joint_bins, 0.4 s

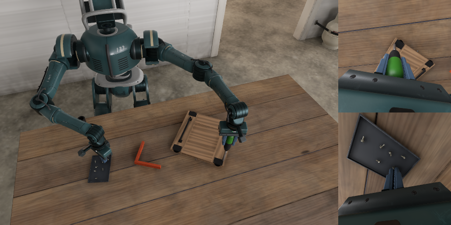R joints 73 18 -88 78 -105 84 106, 502 -59 775, 0 -1 -100, -71 -70 1, 2. L joints 91 47 -84 34 -95 94 -20, 565 526 929, 0 0 -100, -13 -99 0, 32. Torso joints 334. Base. Camera 1207 192 1847, -68 7 -73, 10 100 0

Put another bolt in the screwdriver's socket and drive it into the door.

128 128 128 128 128 129 128 1 125 128 128 128 129 126 128 0 128 128 128 128
